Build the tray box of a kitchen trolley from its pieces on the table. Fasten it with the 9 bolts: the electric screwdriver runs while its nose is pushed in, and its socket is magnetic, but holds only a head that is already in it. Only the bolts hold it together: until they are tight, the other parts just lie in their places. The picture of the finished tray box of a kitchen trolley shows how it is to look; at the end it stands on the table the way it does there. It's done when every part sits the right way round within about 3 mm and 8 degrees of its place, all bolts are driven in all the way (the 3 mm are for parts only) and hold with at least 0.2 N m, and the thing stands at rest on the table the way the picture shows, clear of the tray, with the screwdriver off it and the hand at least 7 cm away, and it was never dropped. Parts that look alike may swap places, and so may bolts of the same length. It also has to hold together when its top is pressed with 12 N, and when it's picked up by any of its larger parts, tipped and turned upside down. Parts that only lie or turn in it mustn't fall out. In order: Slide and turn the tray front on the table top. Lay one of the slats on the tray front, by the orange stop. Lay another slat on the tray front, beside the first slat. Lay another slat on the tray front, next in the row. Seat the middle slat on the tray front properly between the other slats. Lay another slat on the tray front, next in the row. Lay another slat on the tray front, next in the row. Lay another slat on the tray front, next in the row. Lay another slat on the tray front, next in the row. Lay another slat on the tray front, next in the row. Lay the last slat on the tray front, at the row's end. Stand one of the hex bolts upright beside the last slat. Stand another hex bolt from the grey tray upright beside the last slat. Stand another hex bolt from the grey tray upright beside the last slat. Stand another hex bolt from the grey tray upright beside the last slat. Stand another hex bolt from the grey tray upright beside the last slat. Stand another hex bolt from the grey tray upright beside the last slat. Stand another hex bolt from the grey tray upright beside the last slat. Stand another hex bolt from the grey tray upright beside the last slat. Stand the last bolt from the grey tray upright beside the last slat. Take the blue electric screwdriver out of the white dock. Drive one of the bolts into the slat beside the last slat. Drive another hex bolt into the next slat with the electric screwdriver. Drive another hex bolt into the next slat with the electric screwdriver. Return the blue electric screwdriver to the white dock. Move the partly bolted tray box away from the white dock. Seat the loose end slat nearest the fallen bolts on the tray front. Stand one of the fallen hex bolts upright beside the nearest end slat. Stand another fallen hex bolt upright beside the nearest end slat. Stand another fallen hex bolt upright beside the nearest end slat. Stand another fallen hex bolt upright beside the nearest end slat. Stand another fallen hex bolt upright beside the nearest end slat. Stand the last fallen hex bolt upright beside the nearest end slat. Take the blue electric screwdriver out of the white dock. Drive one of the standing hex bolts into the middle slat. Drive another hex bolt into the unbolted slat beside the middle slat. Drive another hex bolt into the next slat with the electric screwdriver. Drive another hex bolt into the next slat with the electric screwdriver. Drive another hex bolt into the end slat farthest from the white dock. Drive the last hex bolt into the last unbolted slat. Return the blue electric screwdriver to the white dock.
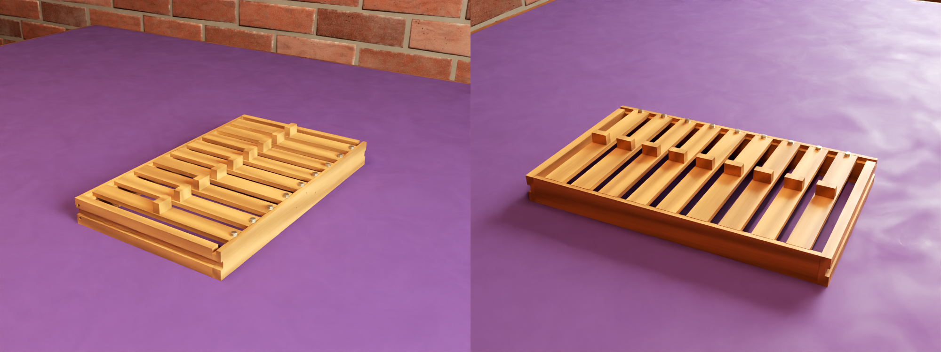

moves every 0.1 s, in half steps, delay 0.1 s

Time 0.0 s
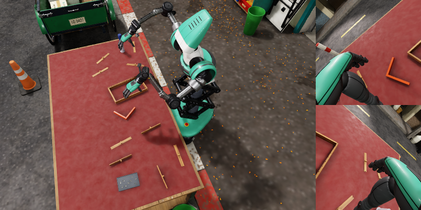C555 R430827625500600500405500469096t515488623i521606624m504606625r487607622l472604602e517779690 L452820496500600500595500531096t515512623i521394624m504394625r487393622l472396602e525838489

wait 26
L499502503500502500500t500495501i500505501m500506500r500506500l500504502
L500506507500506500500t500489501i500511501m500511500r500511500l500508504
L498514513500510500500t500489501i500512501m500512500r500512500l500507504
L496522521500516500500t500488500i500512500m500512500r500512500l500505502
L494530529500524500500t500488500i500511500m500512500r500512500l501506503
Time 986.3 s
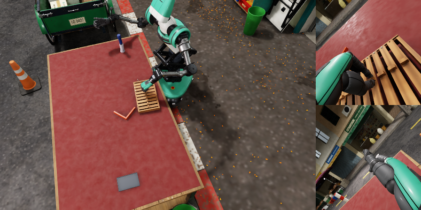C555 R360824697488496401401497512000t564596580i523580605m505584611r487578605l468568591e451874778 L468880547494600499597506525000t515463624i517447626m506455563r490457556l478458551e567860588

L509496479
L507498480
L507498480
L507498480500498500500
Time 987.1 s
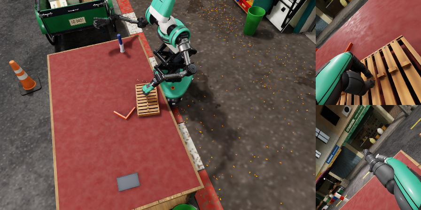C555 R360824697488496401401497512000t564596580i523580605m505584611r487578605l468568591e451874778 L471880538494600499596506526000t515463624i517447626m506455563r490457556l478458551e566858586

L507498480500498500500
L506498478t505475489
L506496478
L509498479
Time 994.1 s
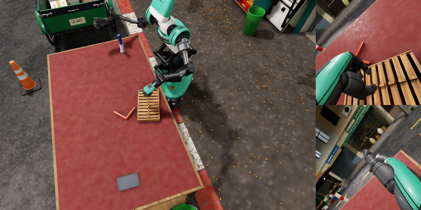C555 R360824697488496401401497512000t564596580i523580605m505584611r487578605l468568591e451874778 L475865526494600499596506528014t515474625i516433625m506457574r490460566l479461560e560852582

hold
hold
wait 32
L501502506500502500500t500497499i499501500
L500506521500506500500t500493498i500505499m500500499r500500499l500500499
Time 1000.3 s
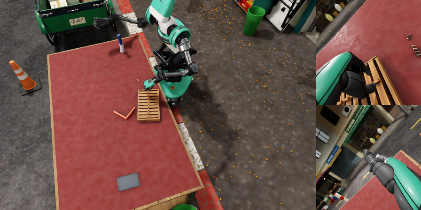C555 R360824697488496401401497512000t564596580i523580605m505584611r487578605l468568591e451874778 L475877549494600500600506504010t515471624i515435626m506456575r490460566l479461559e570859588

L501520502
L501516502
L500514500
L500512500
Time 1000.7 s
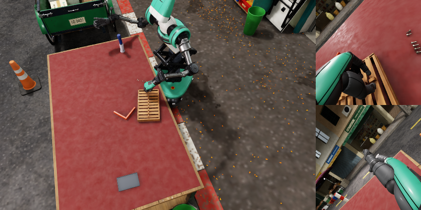C555 R360824697488496401401497512000t564596580i523580605m505584611r487578605l468568591e451874778 L475882549494600500600506505010t515471624i515435626m506456575r490460566l479461559e570861589

L500508500
hold
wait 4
Lt500496500i501506500
hold
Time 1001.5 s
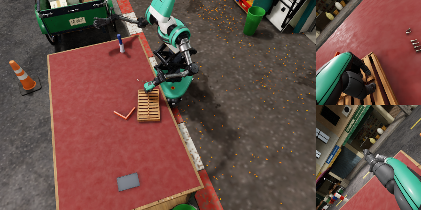C555 R360824697488496401401497512000t564596580i523580605m505584611r487578605l468568591e451874778 L475884549494600500600506505010t515471624i515435626m506456575r490460566l479461559e570861590

Lt500495500i500506500
Lt500496500i500506500
Lt500496500i501506500
Lt500496500i501504500
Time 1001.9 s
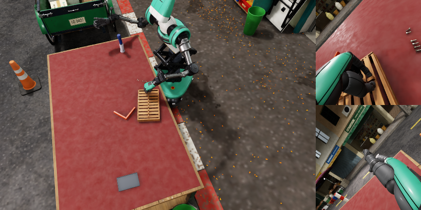C555 R360824697488496401401497512000t564596580i523580605m505584611r487578605l468568591e451874778 L475884549494600500600506505003t515467624i516442626m506456574r490460566l479461559e570861590

Lt500495500i500501499
Lt500495500
Lt500499500i500505499
Lt500496498i501510497m500500498r500500498l500500499
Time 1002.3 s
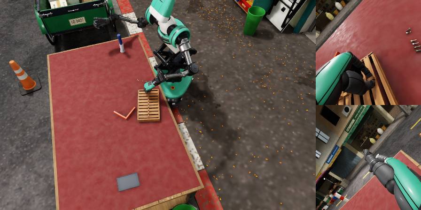C555 R360824697488496401401497512000t564596580i523580605m505584611r487578605l468568591e451874778 L475884549494600500600506505000t515463625i516443626m506456574r490460566l479461559e570861590

Lt500494497i502512496m500500497r500500497l500500497
Li502511497m500500497r500500497l501500497
Li502509497m500500497r500500497
Lm500500497r500500497l501499498
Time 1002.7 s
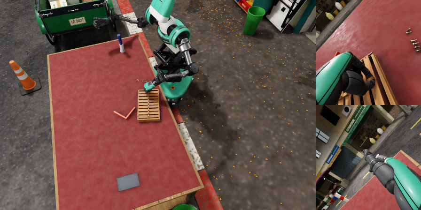C555 R360824697488496401401497512000t564596580i523580605m505584611r487578605l468568591e451874778 L475884549494600500600506505000t515463624i516445626m506456572r490460564l479461557e570861590

Li501508497m500500497r500500497l500500498
Lt501495499m500500497r500500497l500500498
Lm500500497r500499498l500500498
Lm500500497r500499498
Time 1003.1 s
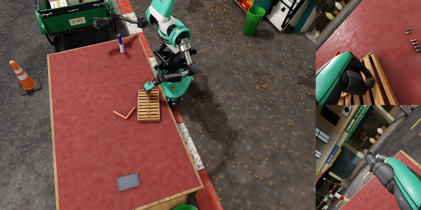C555 R360824697488496401401497512000t564596580i523580605m505584611r487578605l468568591e451874778 L475884549494600500600506505000t515461623i517448625m506456568r490460560l479461554e570861590

Lm500499498l500499499
Lr499499499
Ll500499499
L500498500m500500499r500499499
L501498502r500499499
L500498504i501506498
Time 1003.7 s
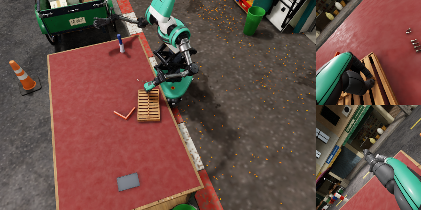C555 R360824697488496401401497512000t564596580i523580605m505584611r487578605l468568591e451874778 L475884549494600500600506505000t515461624i517448625m506455565r490458557l479459552e570861590

L501498506
L501500506
L500500504
L500500504
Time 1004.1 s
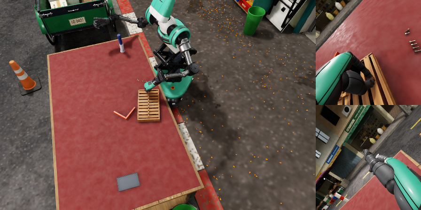C555 R360824697488496401401497512000t564596580i523580605m505584611r487578605l468568591e451874778 L475884550494600500600506505000t515461624i517448625m506455564r490458557l479459552e571861590

L500500504
hold
hold
hold
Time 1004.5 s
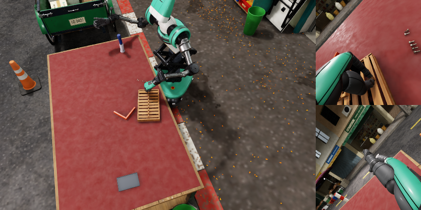C555 R360824697488496401401497512000t564596580i523580605m505584611r487578605l468568591e451874778 L475884551494600500600506505000t515461624i517448625m506455564r490458557l479459552e571861590

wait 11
L501498502
hold
L500500504i501507498
L500500504
L499500505500498500500
L500500504t501495499
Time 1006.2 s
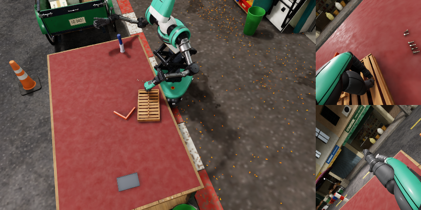C555 R360824697488496401401497512000t564596580i523580605m505584611r487578605l468568591e451874778 L475884551494600500600506505000t515461624i517449625m506455564r490458557l479459552e571861590

hold
Lt501494498
hold
hold
hold
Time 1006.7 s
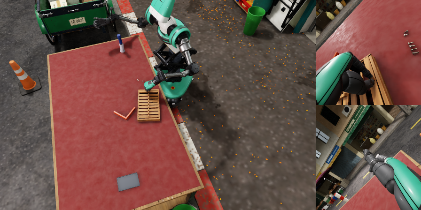C555 R360824697488496401401497512000t564596580i523580605m505584611r487578605l468568591e451874778 L475884552494600500600506506000t515461624i517449625m506455564r490458557l479459552e572862590

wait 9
L498498501
hold
L498498501500502500500
hold
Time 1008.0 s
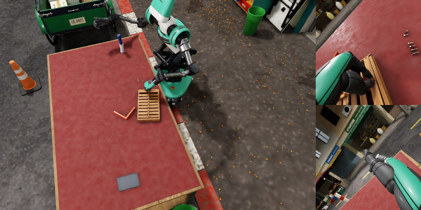C555 R360824697488496401401497512000t564596580i523580605m505584611r487578605l468568591e451874778 L475884552494600500600506506000t515461624i517449625m506455564r490458557l479459552e571861590

hold
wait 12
L503500501
hold
hold
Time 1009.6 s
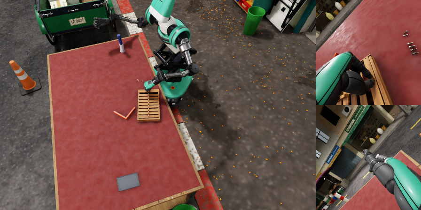C555 R360824697488496401401497512000t564596580i523580605m505584611r487578605l468568591e451874778 L475884552494600500600506505000t515461624i517449625m506455564r490458557l479459552e571861590

hold
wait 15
L502498499
L502498499500502500500
hold
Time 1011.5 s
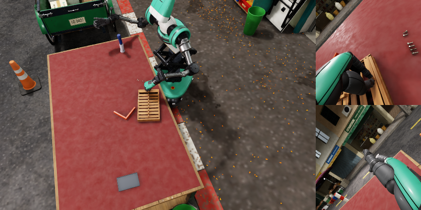C555 R360824697488496401401497512000t564596580i523580605m505584611r487578605l468568591e451874778 L475884552494600500600506505000t515461624i517449625m506455564r490458557l479459552e571861590

L502500499
hold
hold
Lt500495499
hold
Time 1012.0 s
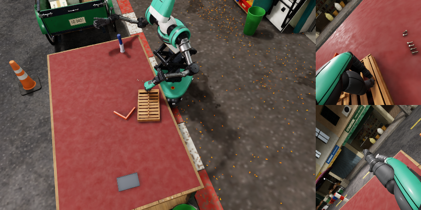C555 R360824697488496401401497512000t564596580i523580605m505584611r487578605l468568591e451874778 L475884552494600500600506504000t515461624i517449625m506455564r490458557l479459552e571861590

hold
hold
Li501507497
hold
hold
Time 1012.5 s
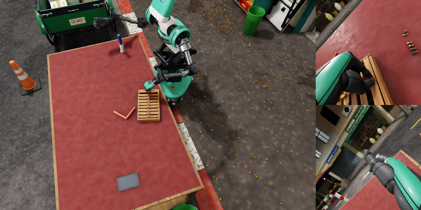C555 R360824697488496401401497512000t564596580i523580605m505584611r487578605l468568591e451874778 L475884552494600500600506504000t515460624i517449625m506455564r490458557l479459552e571861590

Li501507498
hold
hold
hold
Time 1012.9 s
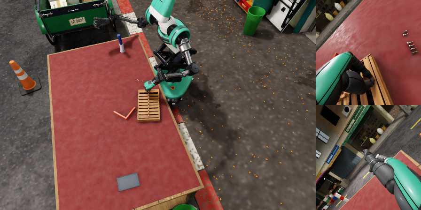C555 R360824697488496401401497512000t564596580i523580605m505584611r487578605l468568591e451874778 L475884552494600500600506504000t515460624i517448626m506455564r490458557l479459552e571861590

L498500501
hold
hold
hold
hold
hold
hold
Li501506498
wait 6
Lt501494498
hold
hold
hold
hold
L502498499
hold
Lt500494498
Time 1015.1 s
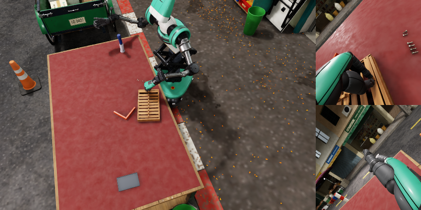C555 R360824697488496401401497512000t564596580i523580605m505584611r487578605l468568591e451874778 L475884552494600500600506504000t515461624i517449626m506455564r490458557l479459552e571861590

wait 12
Lt501495498i501506498
Lt500498499i500503499
Lt500501500i500499500
hold
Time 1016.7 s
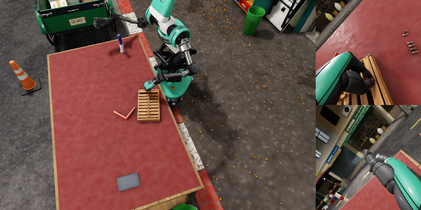C555 R360824697488496401401497512000t564596580i523580605m505584611r487578605l468568591e451874778 L475884551494600500600506504000t515461624i517449626m506455564r490458557l479459552e571861590

Lt500502500i500498500
Lt500502500i500498500
Lt500504500i499496500
Lt500506500i499492500m500499503r500501504l500501503
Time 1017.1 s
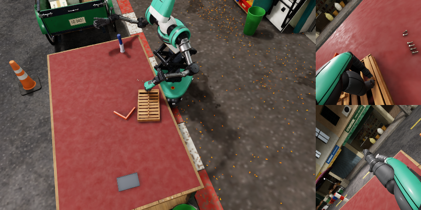C555 R360824697488496401401497512000t564596580i523580605m505584611r487578605l468568591e451874778 L475884551494600500600506504000t515463624i517447626m506455564r490458557l479459552e571861590

Lt500504500m500500504r500502506l500501505
Lm500500505r500502506l500501505
L500500500500498500500m500503505r500501505l500501504
Lm500502504
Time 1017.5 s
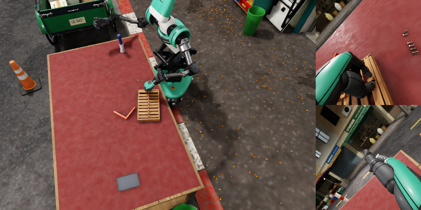C555 R360824697488496401401497512000t564596580i523580605m505584611r487578605l468568591e451874778 L475884551494600500600506504005t515468624i516439626m506455568r490460563l479460557e571861590

Lm500501503l500500502
Lm500500502
Lm500499502
hold
L501498502
L501494502
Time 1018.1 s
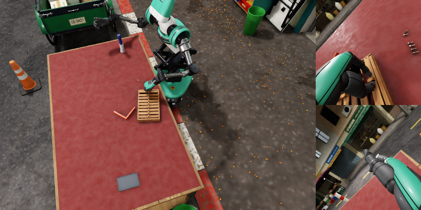C555 R360824697488496401401497512000t564596580i523580605m505584611r487578605l468568591e451874778 L475884551494600500600506505006t515468624i516438626m506457574r490460566l479461560e571861590

L500488500
L500478500
L500466500t500504501i499496500
L500444500t500506501i499494500
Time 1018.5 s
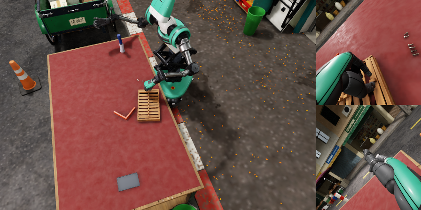C555 R360824697488496401401497512000t564596580i523580605m505584611r487578605l468568591e451874778 L475881552494600500600506505006t515468624i516438626m506456574r490460566l479461560e571861590

L502432499
L500440500
L500456500
L500478500
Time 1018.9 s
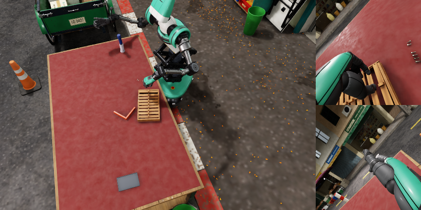C555 R360824697488496401401497512000t564596580i523580605m505584611r487578605l468568591e451874778 L475868552494600500600506505014t515474625i515433626m506456574r490460566l479461560e570856586

hold
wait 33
Lt501498499i500501500
Lt502493494i500503500
Lt505482479i501510501
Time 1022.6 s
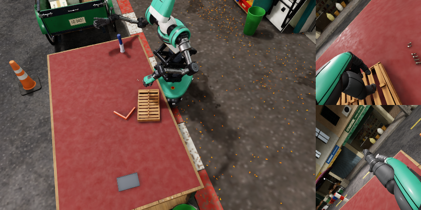C555 R360824697488496401401497512000t564596580i523580605m505584611r487578605l468568591e451874778 L475866551494600500600506505012t515472624i515433626m506456574r490460566l479461560e569855585

Lt505483466i502516499l499500500
Lt504491466i502513499
Lt502500478
Lt500502490i501504499
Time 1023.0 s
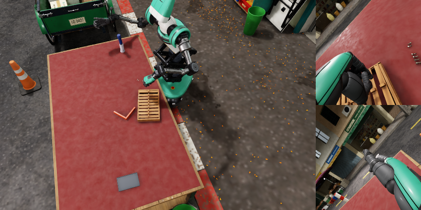C555 R360824697488496401401497512000t564596580i523580605m505584611r487578605l468568591e451874778 L475866551494600500600506505000t521454587i517448626m506456574r490460566l478461560e569855585

Li500504499
Lt500501498
Ll500501500
L498500501500504500500
